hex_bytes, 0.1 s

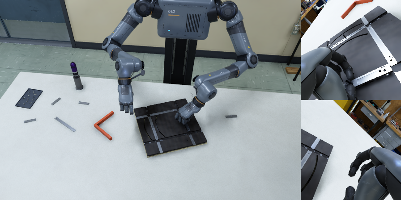R -104 943 824, 0 100 -1, 3 -1 -100, 9, tips 17 28 107, 26 65 109, 6 44 75, -13 40 67. L 175 1058 848, 0 100 2, 90 -1 44, 2, tips 17 -32 108, 25 -56 109, 6 -44 71, -13 -41 63. Base. Camera 1087, 0 73 69, 100 0 0

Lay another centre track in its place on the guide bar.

800800800800800800E6C8008008008008008008008008008008008007FF7FF821800800800FF9800800800800800800800800800800800800800800800
